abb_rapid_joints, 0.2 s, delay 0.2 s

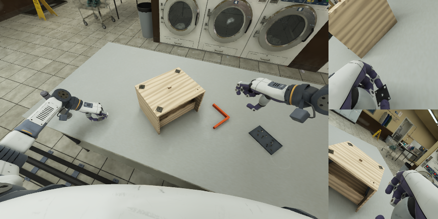R joints 6 80 -9 125 91 -38 -10, 473 -262 317, 22 25 -94, 71 62 33, 27, tips 16 18 106, 16 76 108, 6 44 74, -10 40 66, -21 39 60. L joints 24 51 -27 66 98 -75 -83, 491 405 51, -6 -7 -100, -33 94 -4, 13, tips 16 -27 106, 17 -66 107, 6 -44 66, -10 -42 59, -22 -41 53. Torso joints 770. Base. Camera 122 6 712, 58 5 -81, 9 -100 0
T_ROB_R: MoveAbsJ [6.4,79.6,-9.3,124.7,90.8,-38.0,-10.0], vmax, fine, tool0;
T_ROB_R: g_MoveTo 27.1;
T_ROB_R: Set_thumb [15.9,17.8,106.4];
T_ROB_R: Set_index [16.1,75.9,107.5];
T_ROB_R: Set_middle [6.2,43.8,73.8];
T_ROB_R: Set_ring [-9.7,39.9,65.7];
T_ROB_R: Set_little [-21.1,39.1,59.6];
T_ROB_L: MoveAbsJ [23.5,51.3,-26.8,65.6,97.8,-74.6,-83.4], vmax, fine, tool0;
T_ROB_L: g_MoveTo 12.6;
T_ROB_L: Set_thumb [16.4,-27.5,106.1];
T_ROB_L: Set_index [17.5,-65.9,106.7];
T_ROB_L: Set_middle [6.1,-44.2,66.1];
T_ROB_L: Set_ring [-9.9,-41.7,58.6];
T_ROB_L: Set_little [-21.7,-40.7,53.1];
Set_torso [770.2];
Set_base [0.0,0.0,0.0];

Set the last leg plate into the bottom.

T_ROB_R: MoveAbsJ [-0.7,73.4,-6.1,127.4,95.4,-27.3,-21.4], vmax, fine, tool0;
T_ROB_R: g_MoveTo 27.6;
T_ROB_R: Set_index [15.9,75.9,107.5];
T_ROB_R: Set_middle [6.2,43.8,73.9];
T_ROB_R: Set_ring [-9.8,40.2,66.3];
T_ROB_R: Set_little [-20.7,39.0,58.8];
T_ROB_L: MoveAbsJ [25.6,49.7,-26.2,73.2,103.6,-80.4,-61.6], vmax, fine, tool0;
T_ROB_L: g_MoveTo 9.8;
T_ROB_L: Set_thumb [16.5,-29.2,105.2];
T_ROB_L: Set_index [17.6,-63.6,106.3];
T_ROB_L: Set_middle [6.1,-44.3,66.2];
T_ROB_L: Set_ring [-9.9,-41.7,59.6];
T_ROB_L: Set_little [-20.7,-40.7,54.1];
Set_base [0.0,-0.1,0.0];
